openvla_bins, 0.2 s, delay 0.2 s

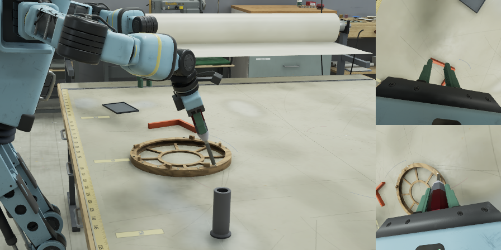R 35 1 1671, 29 78 55, 20 51 -84, 32. L -155 -149 2185, -2 96 27, 72 -18 67, 30. Base. Camera 620, 2 -96 -28

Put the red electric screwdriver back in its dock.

131 107 100 130 147 147 0 128 128 128 128 128 128 69 128 128 128
